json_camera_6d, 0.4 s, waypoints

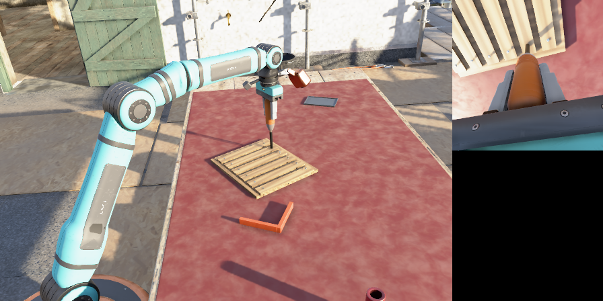R 166 -137 1568, 9 87 48, -49 -38 78, 34. Base. Camera 832, -8 -87 -49
{"arm": {"position": [0.166, -0.137, 1.568], "rotation": [-0.869, 0.310, -0.386, -0.486, -0.385, 0.785], "gripper": 0.034}, "base": [0.000, 0.000, 0.000]}

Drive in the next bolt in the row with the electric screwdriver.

{"arm": {"position": [0.184, -0.119, 1.544], "rotation": [-0.869, 0.312, -0.383, -0.494, -0.578, 0.649], "gripper": 0.025}, "base": [0.000, 0.000, -0.001]}
